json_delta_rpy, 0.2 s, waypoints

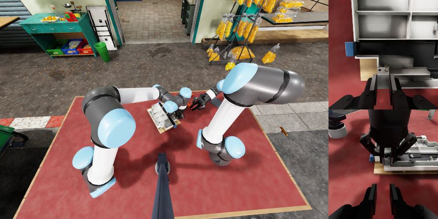R 416 -278 111, -36 80 -47, 91 41 0, 20. L 368 -143 60, -4 11 -99, 90 43 1, 17. Camera -89 -5 852, 56 -4 -83, -6 -100 0

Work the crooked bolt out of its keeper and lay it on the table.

{"right": {"position": {"x": -0.1, "y": -0.2, "z": 0.0}}, "left": {"position": {"x": 0.0, "y": 1.5, "z": 1.1}, "rotation": {"roll": -2.5, "pitch": -0.3, "yaw": 0.0}, "grip": 0.12}}
